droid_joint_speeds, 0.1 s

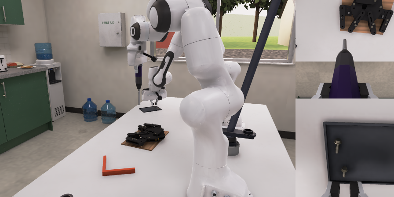R joints -35 30 12 129 -17 22 36, 555 -549 35, 0 0 -100, 71 70 0, 13. L joints 29 18 21 93 -8 70 51, 505 -113 357, 2 0 -100, 0 100 0, 34. Camera 18 1080 545, 33 -91 -26, -94 -34 -1

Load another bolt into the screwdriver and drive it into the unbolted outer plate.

[0.05, 0.06, -0.06, -0.02, 0.01, -0.05, 0.14, 0.79, 0.00, 0.00, 0.00, 0.00, 0.00, 0.00, 0.00, 0.70]
